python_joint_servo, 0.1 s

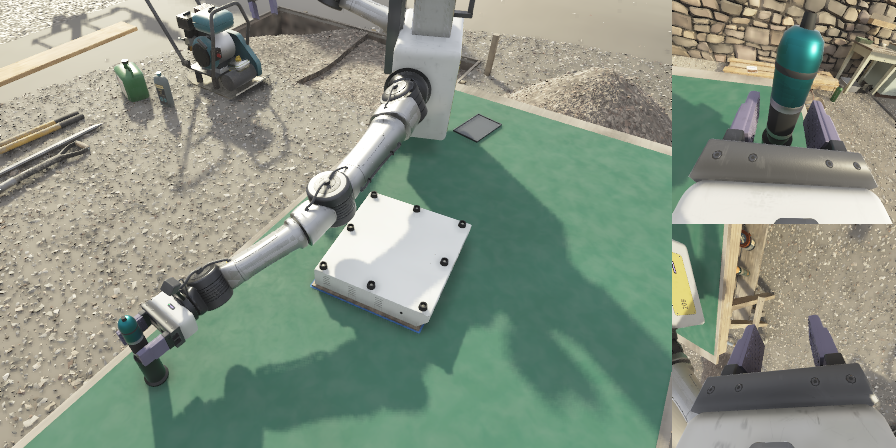R joints 98 29 -66 73 123 -106 -33, 548 -128 303, -29 47 -83, 96 10 -28, 56. L joints 62 75 -72 30 -28 -19 -56, 433 995 121, 46 89 0, 89 -46 0, 56. Torso joints 133. Base. Camera -30 1352 878, 16 -69 -70, -98 -22 -1
right.servo_j([1.714, 0.510, -1.160, 1.281, 2.155, -1.851, -0.575])
right.gripper.move(0.056)
left.servo_j([1.082, 1.303, -1.259, 0.516, -0.486, -0.338, -0.978])
left.gripper.move(0.056)
torso.move(0.133)
base.move(0.000, 0.000, 0.000)

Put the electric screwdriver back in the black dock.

right.servo_j([1.713, 0.511, -1.159, 1.284, 2.156, -1.850, -0.573])
left.servo_j([1.018, 1.416, -1.280, 0.755, -0.354, -0.468, -1.035])
